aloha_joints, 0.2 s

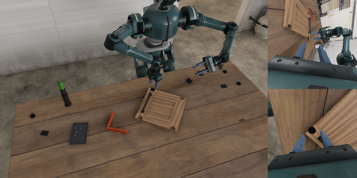R joints 106 44 -122 116 -88 66 -41, 395 -183 831, 0 1 -100, 94 34 0, 52. L joints 76 59 -90 102 -27 45 -25, 449 100 935, 0 -94 -33, -50 -29 82, 42. Torso joints 328. Base. Camera 1299 -617 1847, -65 21 -73, 30 95 0
[1.330, 1.030, -1.575, 1.774, -0.465, 0.793, -0.445, 0.38, 1.856, 0.772, -2.134, 2.033, -1.538, 1.150, -0.719, 0.47, 0.328, 0.000, 0.000, 0.000]

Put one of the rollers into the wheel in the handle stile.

[1.480, 1.070, -1.654, 1.796, -0.621, 0.858, -0.267, 0.38, 1.851, 0.747, -2.094, 2.024, -1.490, 1.144, -0.706, 0.53, 0.328, 0.000, 0.000, 0.000]
